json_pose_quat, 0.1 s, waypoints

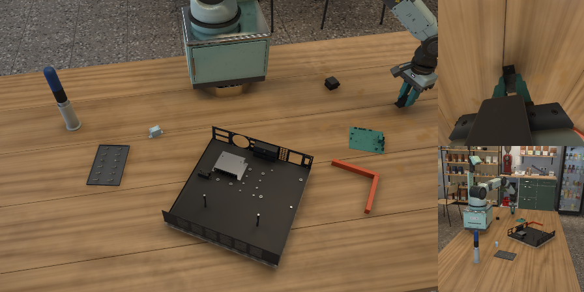R 243 555 38, 0 0 -100, 96 28 0, 23. Camera 1050 -163 892, -64 8 -76, 15 99 -2
{"arm": {"position": [0.243, 0.555, 0.038], "rotation": [0.000, 0.600, 0.800, -0.002], "gripper": 0.023}}

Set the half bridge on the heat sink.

{"arm": {"position": [0.255, 0.506, 0.068], "rotation": [0.001, 0.628, 0.778, -0.003], "gripper": 0.016}}
